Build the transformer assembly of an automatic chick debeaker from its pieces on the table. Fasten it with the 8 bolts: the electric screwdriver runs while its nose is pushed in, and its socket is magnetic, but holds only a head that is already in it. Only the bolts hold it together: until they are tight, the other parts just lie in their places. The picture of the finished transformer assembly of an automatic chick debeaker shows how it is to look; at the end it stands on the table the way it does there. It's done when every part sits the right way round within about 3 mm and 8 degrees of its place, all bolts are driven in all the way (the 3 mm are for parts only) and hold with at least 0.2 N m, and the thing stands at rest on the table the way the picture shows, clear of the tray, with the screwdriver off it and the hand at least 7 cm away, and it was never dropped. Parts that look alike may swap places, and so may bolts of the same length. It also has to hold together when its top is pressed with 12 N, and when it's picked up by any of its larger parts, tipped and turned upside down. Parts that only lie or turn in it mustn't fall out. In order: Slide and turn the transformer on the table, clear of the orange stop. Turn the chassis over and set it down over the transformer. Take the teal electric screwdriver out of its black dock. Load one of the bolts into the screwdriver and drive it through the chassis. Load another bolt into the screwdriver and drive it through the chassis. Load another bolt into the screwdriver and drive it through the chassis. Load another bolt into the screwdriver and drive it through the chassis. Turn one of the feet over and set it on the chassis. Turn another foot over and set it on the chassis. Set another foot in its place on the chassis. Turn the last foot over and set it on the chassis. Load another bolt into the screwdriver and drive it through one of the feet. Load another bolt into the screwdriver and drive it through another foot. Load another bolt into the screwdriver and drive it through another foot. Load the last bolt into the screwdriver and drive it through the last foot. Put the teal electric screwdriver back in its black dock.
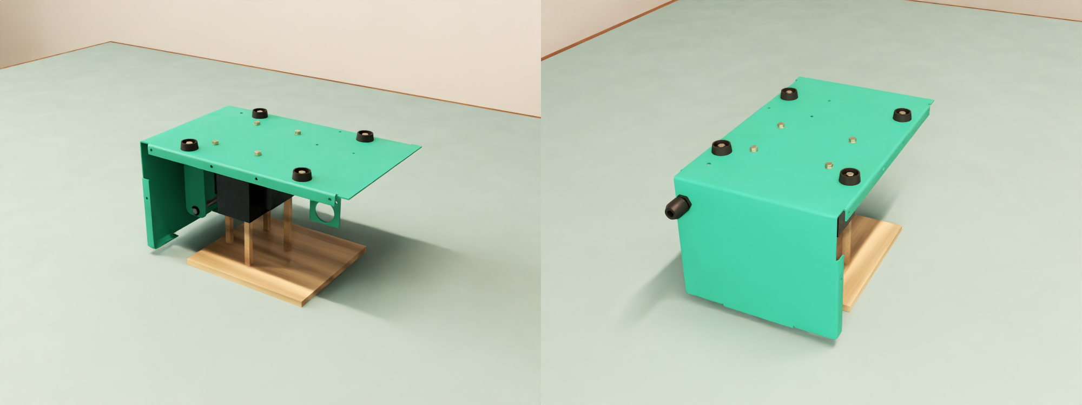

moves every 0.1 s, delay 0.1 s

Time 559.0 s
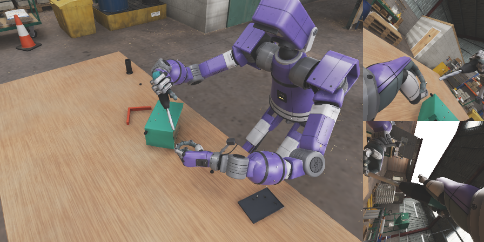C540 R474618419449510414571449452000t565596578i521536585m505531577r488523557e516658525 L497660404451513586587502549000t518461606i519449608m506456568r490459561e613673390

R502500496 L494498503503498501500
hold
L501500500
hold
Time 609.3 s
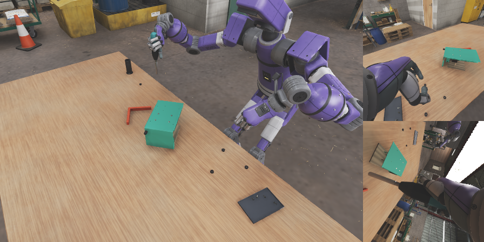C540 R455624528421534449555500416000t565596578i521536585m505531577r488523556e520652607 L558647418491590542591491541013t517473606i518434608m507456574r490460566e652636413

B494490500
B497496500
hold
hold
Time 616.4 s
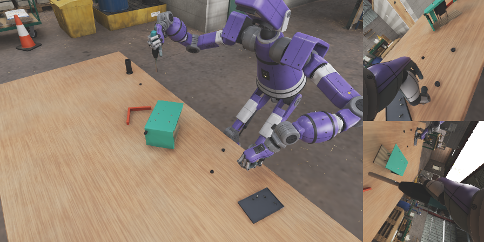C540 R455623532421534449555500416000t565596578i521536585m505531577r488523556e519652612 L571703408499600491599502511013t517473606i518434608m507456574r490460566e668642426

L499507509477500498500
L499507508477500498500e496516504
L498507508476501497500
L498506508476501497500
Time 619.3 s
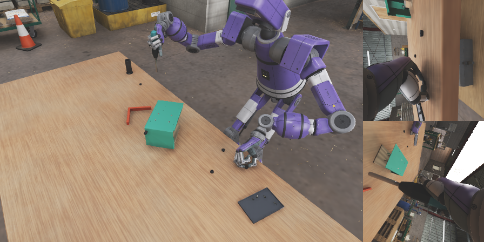C540 R455623532421534449555500416000t565596578i521536585m505531577r488523556e519652612 L570711413506564424600502510006t517468606i518439608m507456574r490460566e663664434

Lt500501500i500503499
Lt500500499i500502498
Lt501496498i501505497m500500497r500499498
Lt501493496i501506496r500500497
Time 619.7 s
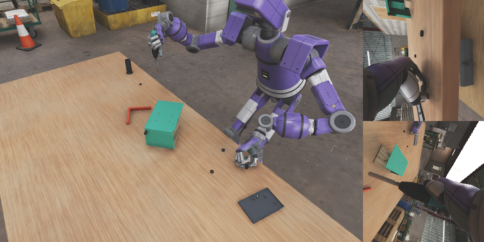C540 R455623532421534449555500416000t565596578i521536585m505531577r488523556e519652612 L570711413506564424600502510005t517469606i518441608m507456574r490460566e663664434

Lm500500497
Lt501492496i501508496m500500497r500500497
Lt501493497i502509496m500500497r500500497
Lm500500497
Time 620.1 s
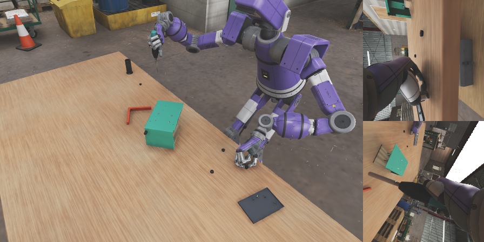C540 R455623532421534449555500416000t565596578i521536585m505531577r488523556e519652612 L570711413506564424600502510004t517467606i518441608m507456570r490460562e663664434

Lm500500497r500499497
Lm500500497
L500499500m500500497r500499497
L500497499502500500500m500500497
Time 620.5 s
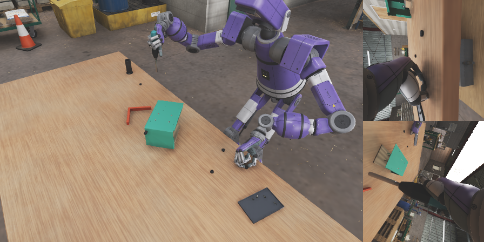C540 R455623532421534449555500416000t565596578i521536585m505531577r488523556e519652612 L570711413506564424600502510004t518467607i519441608m507456566r490459559e663664434

L500496499508500501500r500499498
L500496499515500502500m500499498
L500496499518500502500r500499499
L500497499518501502500r500499499
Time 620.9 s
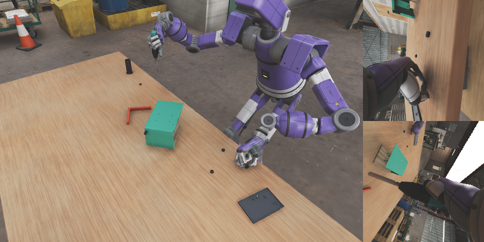C540 R455623532421534449555500416000t565596578i521536585m505531577r488523556e519652612 L570710413505575434599502510004t518467607i519441608m507455563r490458556e664660432

L500499499518500503500
L500499499518500503500
L501499499519500502500
L501500499519500502500
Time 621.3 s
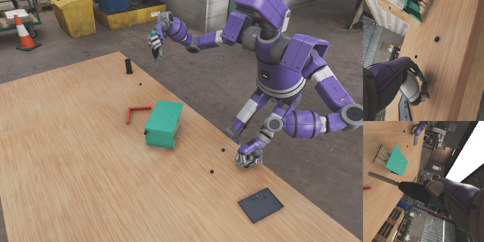C540 R455623532421534449555500416000t565596578i521536585m505531577r488523556e519652612 L570710414502590457599502510004t518467607i519441608m507455563r490457555e666652429

L500500499519500503500t501492495
L500500499518500502500
L500500499518500502500
L501500499519500502500
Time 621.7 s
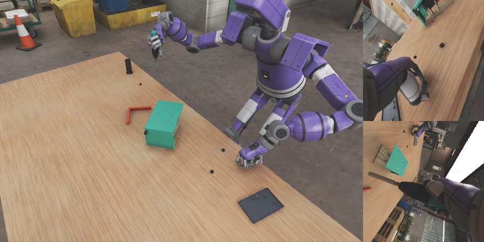C540 R455623532421534449555500416000t565596578i521536585m505531577r488523556e519652612 L570711415500599484599502511004t518467607i519441608m507455563r490457555e667647427

L501501500519500502500
L500500500518500503500
L500500500518500503500
L500500499519499502500
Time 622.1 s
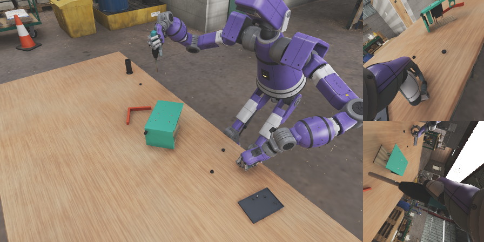C540 R455623532421534449555500416000t565596578i521536585m505531577r488523556e519652612 L570711415496599511599503511004t518467607i519441608m507455563r490457555e666645426

L500501500519500502500
L501501500519500502500e492508500
L500502500519500502500
L500502500518500503500
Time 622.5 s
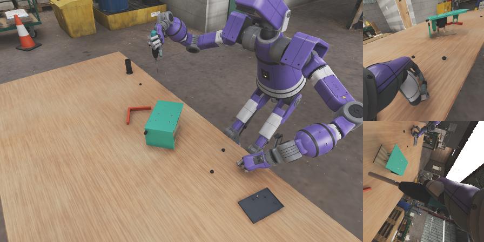C540 R455623532421534449555500416000t565596578i521536585m505531577r488523556e519652612 L570711416494592538599502512004t518467607i519441608m507455563r490457555e663648426

L500503500518500503500
L500503500517500502500
L500502501510500501500t500493496
L500502500
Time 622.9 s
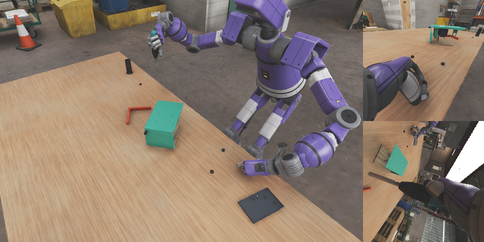C540 R455623532421534449555500416000t565596578i521536585m505531577r488523556e519652612 L570711417490579560599503512004t518467607i519441608m507455563r490457555e658655427

L500502498
L501502497
L501502496
L501501495
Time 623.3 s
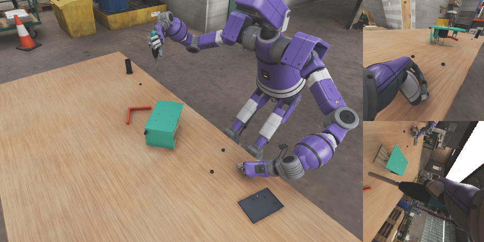C540 R455623532421534449555500416000t565596578i521536585m505531577r488523556e519652612 L570712416490579561599502512004t519467607i519442608m507455563r490457555e657656427

L501501495
L501501495
Li501508496
hold
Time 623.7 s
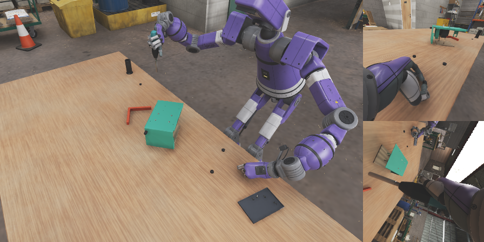C540 R455623532421534449555500416000t565596578i521536585m505531577r488523556e519652612 L570712414490579561599502512004t519467607i519442608m507455563r490457555e656656427

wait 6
L500501499t499496498i500504498
Lt500499500i500501500
Lt500501500i500499500
Lt500502500i500498500
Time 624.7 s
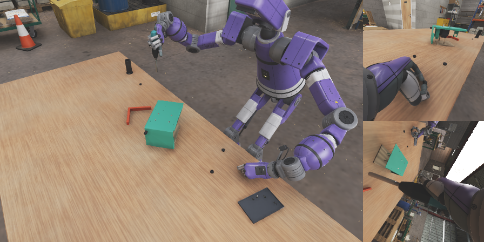C540 R455623532421534449555500416000t565596578i521536585m505531577r488523556e519652612 L570712414490579561599502512004t519467607i519441608m507455563r490457555e656656427

Lt500503500i500497500
Lt500503500i500497500
Lt499505500i499493500m500501505r500502504
Lt499503500m500501506r500503506
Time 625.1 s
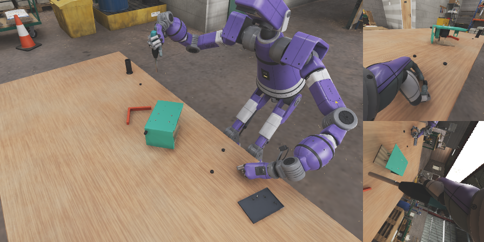C540 R455623532421534449555500416000t565596578i521536585m505531577r488523556e519652612 L570712414491579561599502512009t519471607i519438608m507455563r490457556e656656427

Li499496500m500500506r500503507
Lt499500500m500500506r500501506
L500499501499500500500m500501505r500500505
L500498504495500499500
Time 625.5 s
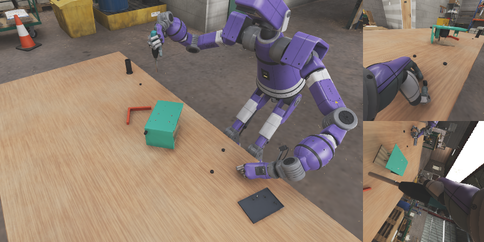C540 R455623532421534449555500416000t565596578i521536585m505531577r488523556e519652612 L570712414491579561599502512014t518473607i518433608m507456571r490460564e656656427

L499498508491500499500m499500502
L499496511488500499500
L499495510487500498500t500495500i500506500
L499497509487500498500
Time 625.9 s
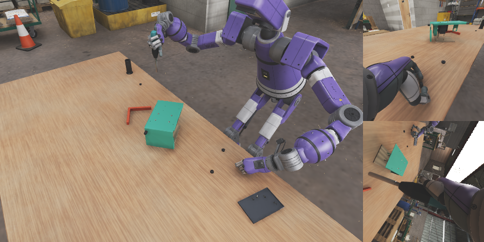C540 R455623532421534449555500416000t565596578i521536585m505531577r488523556e519652612 L570711417492587548599502512013t517473607i518433608m506456574r490460566e660652427

L499498506486500499500
L500499504486500499500t500498500i501506500
L500499501486500498500i501506500
L500500498487500498500t500498500i501506500
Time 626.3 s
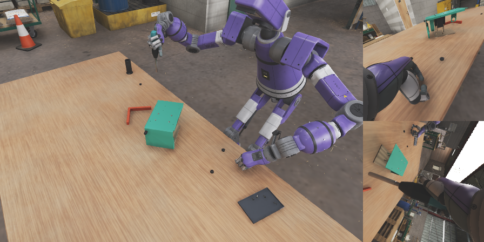C540 R455623532421534449555500416000t565596578i521536585m505531577r488523556e519652612 L570711419494596529599502512005t517468607i518440609m506456574r490460566e665647426

L500499496487500499500t500497500i500506499
L501499495488500499500t500496500i500506499
L501499495489500499500t500496500
L501500495488500499500t500497500
